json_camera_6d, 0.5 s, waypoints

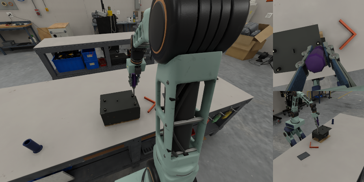R -19 -56 690, -10 58 81, 95 -20 26, 27. Base. Camera 691, 0 -76 -65
{"arm": {"position": [-0.019, -0.056, 0.690], "rotation": [-0.309, -0.793, 0.524, 0.946, -0.199, 0.256], "gripper": 0.027}, "base": [0.000, 0.000, 0.000]}

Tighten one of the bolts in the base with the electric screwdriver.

{"arm": {"position": [-0.018, -0.052, 0.693], "rotation": [-0.311, -0.790, 0.528, 0.946, -0.204, 0.251], "gripper": 0.000}, "base": [0.000, 0.000, 0.000]}
